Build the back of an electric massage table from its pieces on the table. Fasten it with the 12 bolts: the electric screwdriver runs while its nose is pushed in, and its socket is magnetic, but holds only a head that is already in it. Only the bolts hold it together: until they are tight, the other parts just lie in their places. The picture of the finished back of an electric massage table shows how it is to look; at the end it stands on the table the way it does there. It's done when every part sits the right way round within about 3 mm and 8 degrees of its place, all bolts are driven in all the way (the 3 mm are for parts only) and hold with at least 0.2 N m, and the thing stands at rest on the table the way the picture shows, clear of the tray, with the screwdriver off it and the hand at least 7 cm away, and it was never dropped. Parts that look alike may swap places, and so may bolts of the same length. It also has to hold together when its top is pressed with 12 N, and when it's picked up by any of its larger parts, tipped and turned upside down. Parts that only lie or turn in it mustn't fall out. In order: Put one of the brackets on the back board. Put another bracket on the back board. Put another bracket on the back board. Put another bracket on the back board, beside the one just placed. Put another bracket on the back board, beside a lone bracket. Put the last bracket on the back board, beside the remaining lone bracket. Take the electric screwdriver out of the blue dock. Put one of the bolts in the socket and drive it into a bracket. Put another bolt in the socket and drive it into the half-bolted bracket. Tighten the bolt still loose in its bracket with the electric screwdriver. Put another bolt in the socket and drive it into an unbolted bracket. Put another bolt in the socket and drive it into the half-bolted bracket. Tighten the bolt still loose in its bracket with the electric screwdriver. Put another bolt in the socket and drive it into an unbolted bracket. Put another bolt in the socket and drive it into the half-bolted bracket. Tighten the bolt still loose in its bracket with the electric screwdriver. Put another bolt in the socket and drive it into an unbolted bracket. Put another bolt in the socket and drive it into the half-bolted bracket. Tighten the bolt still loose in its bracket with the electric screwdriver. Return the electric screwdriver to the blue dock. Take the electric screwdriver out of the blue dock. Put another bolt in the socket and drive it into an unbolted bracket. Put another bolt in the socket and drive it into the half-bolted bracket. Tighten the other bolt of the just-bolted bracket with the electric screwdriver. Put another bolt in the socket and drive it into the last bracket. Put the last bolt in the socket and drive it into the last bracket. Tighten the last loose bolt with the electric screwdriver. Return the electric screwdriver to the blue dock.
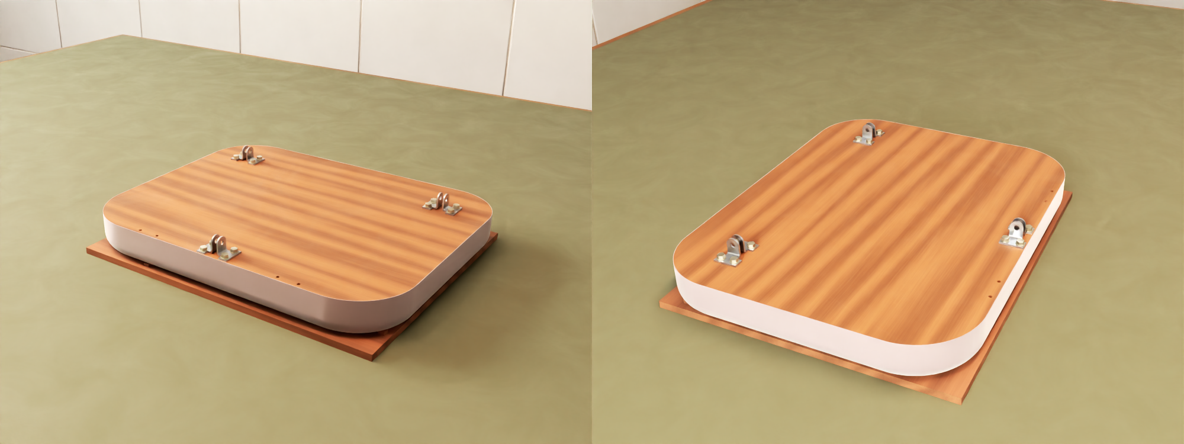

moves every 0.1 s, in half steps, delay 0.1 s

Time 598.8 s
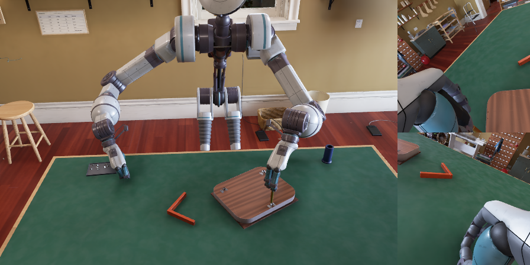C532 R409756562521597508525503403000t525549633i528565635m509555582e375694694 L568715498498600500547501588023t521464653i533421654m509421654e635706610

hold
hold
Rt500503498
hold
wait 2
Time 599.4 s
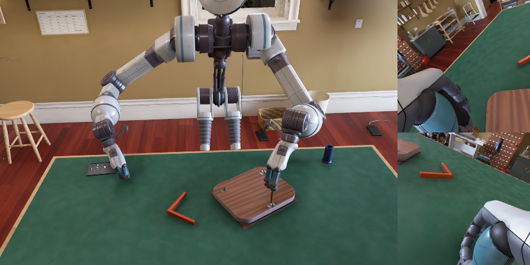C532 R409756562521597508525503403000t525549633i528565635m509555583e375694694 L568715498498600500547501588023t521464653i533421654m509421654e635706610

hold
hold
L500496500
R504494501497498503500 L500490500500506500500
R512486499496496509500 L498484501500512500500
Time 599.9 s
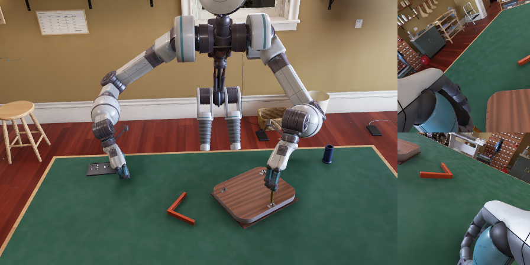C532 R409756562521597508526502403000t525549633i528565635m509555583e375694694 L568715498498600500547501588023t521464653i533421654m509421654e635706610

R524476498492492517500 L498482499500522500500
R537468498489488522500 L496488499500530500500
R548464501485486527500 L496498499500536500500
R557462505482486532500 L496504499500534500500
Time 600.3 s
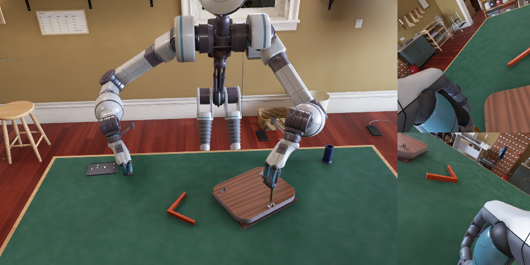C532 R414751561509600503531500405000t525549633i528565635m509555583e374692694 L567713497498600500562501579023t521464653i533421654m509421654e635703608

R565462509480486532500 L498510499500526500500
R567462511480486532500 L498512501501518502500
R567464511479486531500 L500508500501510502500
R569464510477486531500
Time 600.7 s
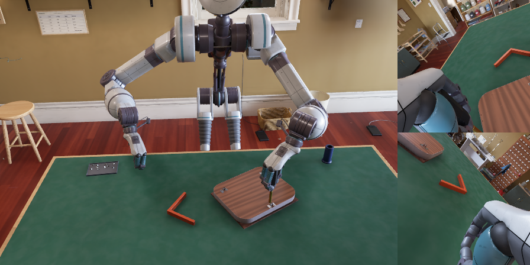C532 R427743563483598487542495410000t525549633i528565635m509555583e375694695 L567715497498600501575501567023t521464653i533421654m509421654e635702606

R566466507477486529500
R565468503475486530500
R562468498474486528500
R559468490474486528500
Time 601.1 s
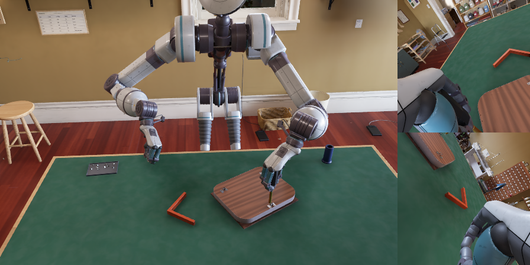C532 R440735562466588468553490416000t525549633i528565635m509555583e380701695 L567715497498600501575501566023t521464653i533421654m509421654e635702606

R555470481472488528500
R551470474472488526500
R547472466470488527500
R543472459470488525500
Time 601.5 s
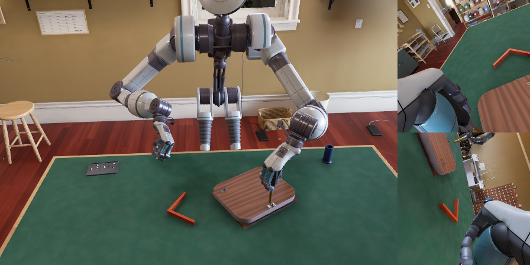C532 R449729557455575451561486422000t524549632i528565635m509555583e386708692 L567715497498600501575501567023t521464653i533421654m509421654e635702606

R541474453470490525500
R540474450467490524500
R540476450467490524500
R540478450467490522500
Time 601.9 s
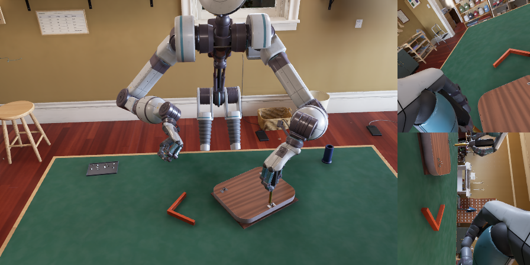C532 R457723547447553434569481430000t525549632i528565635m509555583e395718687 L567715497498600501575501567023t521464653i533421654m509421654e635702606

R541480452466490520500
R540486456467492517500
R536490465471494516500
R530494473477494513500
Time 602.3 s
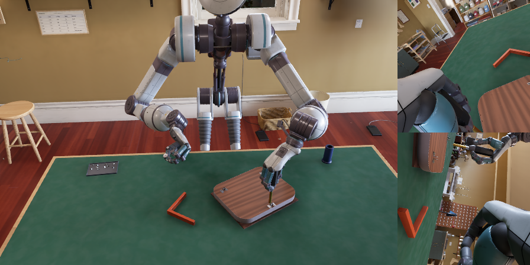C532 R466717536446527421576476440000t525550632i528565635m509555583e409729684 L567715497498600501575501567023t521464653i533421654m509421654e635702606

R521498484484496509500
R512502491489496505500
hold
R500500500
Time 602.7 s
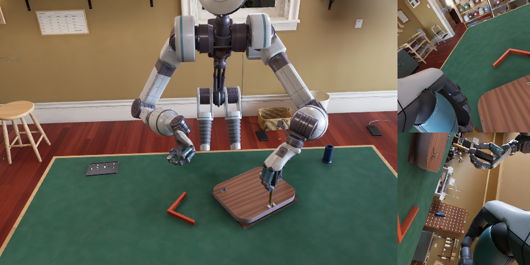C532 R469717533446518417578474444000t525550632i528565635m509555583e414732685 L567715497498600501575501567023t521464653i533421654m509421654e635702606

hold
hold
Re531518514
hold
hold
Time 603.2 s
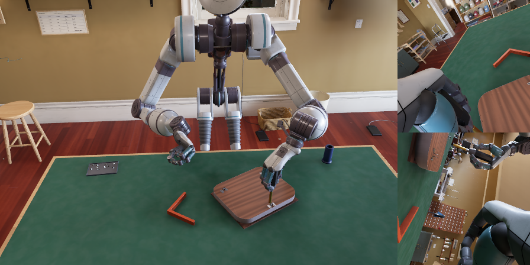C532 R469717533447518417579474444000t525550632i528565635m509555583e418735687 L567716497498600501575501567023t521464653i533421654m509421654e635702606

Rt500502500i501497499
Ri501497498
Rt500503499i501497498m500500498
Rt500504499i500496498m500501497
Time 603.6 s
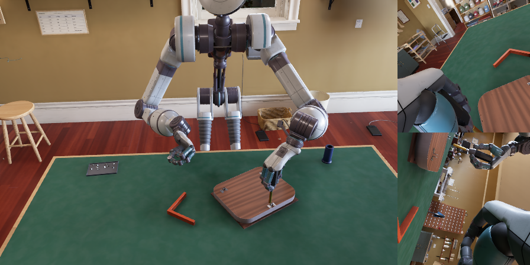C532 R469717533447518417579474444000t525551632i528564635m509555583e418735687 L567715497498600501575501567023t521464653i533421654m509421654e635702606

hold
Rm500501498
Rt501503499i501497498m500500499
Rm500499501
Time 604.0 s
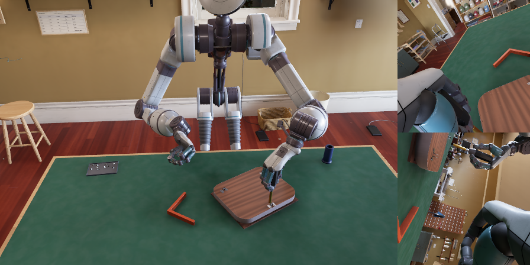C532 R469717533447518417579474444000t524551632i528564635m509556580e418735687 L567715497498600501575501567023t521464653i533421654m509421654e635702606

Rm500499502
hold
Rm500500501
hold
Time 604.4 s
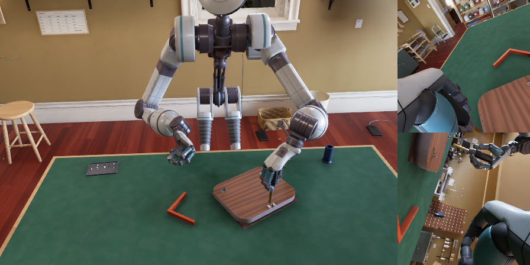C532 R469717533447518417579474444000t524552632i528564635m509555581e418735687 L567715497498600501575501567023t521464653i533421654m509421654e635702606

hold
hold
hold
hold
